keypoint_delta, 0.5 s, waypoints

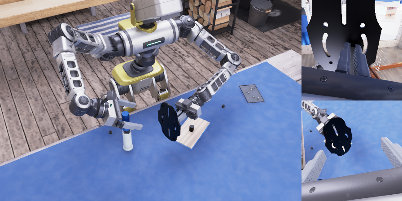R -58 768 755, 86 47 22, 24 0 -97, 104. L 98 913 859, -69 11 -71, 69 -19 -70, 7. Base. Camera 1854, 0 68 74, 100 0 0

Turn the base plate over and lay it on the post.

R500500500 L490452526540614521548608510 B500500500
